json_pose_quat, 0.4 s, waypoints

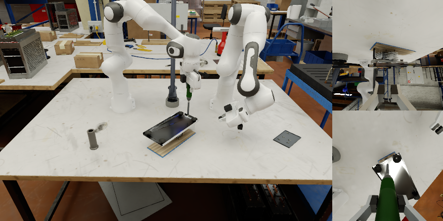R 329 89 287, 0 0 -100, 94 33 0, 30. L 424 260 151, -14 -81 -57, 98 -18 2, 10. Camera 1458 -22 805, -86 -1 -51, -2 100 0
{"right": {"position": [0.329, 0.089, 0.287], "rotation": [0.000, -0.577, -0.817, 0.001], "gripper": 0.030}, "left": {"position": [0.424, 0.260, 0.151], "rotation": [0.302, 0.683, 0.564, -0.351], "gripper": 0.010}}

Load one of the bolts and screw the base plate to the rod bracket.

{"right": {"position": [0.330, 0.089, 0.288], "rotation": [0.001, -0.577, -0.817, 0.000], "gripper": 0.020}, "left": {"position": [0.423, 0.418, 0.113], "rotation": [0.189, 0.742, 0.605, -0.216]}}
